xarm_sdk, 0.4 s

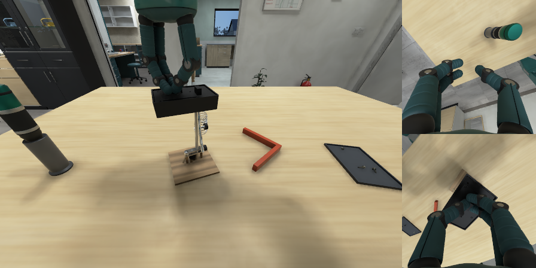R 437 49 213, 2 3 -100, 53 85 3, 0, tips 0 -6 144, 12 3 145, -12 7 146. L 424 481 267, 0 0 -100, -50 -87 0, 22, tips 0 20 145, 12 -19 146, -12 -19 147. Base. Head 0 35. Camera 196 0 278, 82 0 -58, 0 -100 0
right.set_servo_cartesian([437.2, 48.7, 212.9, 178.2, 0.0, 148.3])
right.set_gripper_position(0)
right.move_thumb(0.0, -5.8, 143.9)
right.move_index(11.5, 3.3, 144.9)
right.move_middle(-11.5, 6.7, 146.2)
left.set_servo_cartesian([424.1, 481.3, 266.9, -180.0, -0.1, -29.7])
left.set_gripper_position(148)
left.move_thumb(0.0, 20.1, 145.4)
left.move_index(11.5, -18.7, 146.4)
left.move_middle(-11.5, -19.1, 146.7)
base.move(0.0, 0.0, 0.0)
head.move(0.1, 35.1)

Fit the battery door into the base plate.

right.set_servo_cartesian([437.2, 48.7, 213.9, 178.2, 0.0, 148.3])
right.set_gripper_position(106)
right.move_thumb(0.0, -17.2, 145.2)
right.move_index(11.5, 15.9, 146.0)
right.move_middle(-11.5, 16.1, 146.2)
left.set_servo_cartesian([424.0, 481.3, 267.0, -180.0, -0.2, -29.7])
left.set_gripper_position(147)
left.move_thumb(0.0, 20.2, 145.4)
left.move_index(11.5, -19.2, 146.3)
left.move_middle(-11.5, -19.2, 146.7)
